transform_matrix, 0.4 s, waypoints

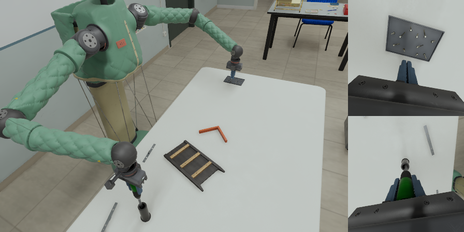R 657 -694 232, 0 0 -100, -100 0 0, 31. L 695 521 61, -4 -8 -100, 100 -3 -4, 2. Camera 1071 -1027 1011, -40 65 -65, 88 46 -8
right matrix: 0.001 -1.000 0.000 0.657 -1.000 -0.001 0.000 -0.694 0.000 0.000 -1.000 0.232; gripper: 0.031
left matrix: 0.031 0.999 -0.041 0.695 0.996 -0.035 -0.083 0.521 -0.085 -0.038 -0.996 0.061; gripper: 0.002

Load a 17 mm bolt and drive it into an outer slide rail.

right matrix: 0.002 -1.000 -0.001 0.662 -1.000 -0.002 0.001 -0.660 -0.001 0.001 -1.000 0.277; gripper: 0.000
left matrix: 0.093 0.984 -0.151 0.696 0.952 -0.132 -0.275 0.420 -0.291 -0.119 -0.949 0.063; gripper: 0.000
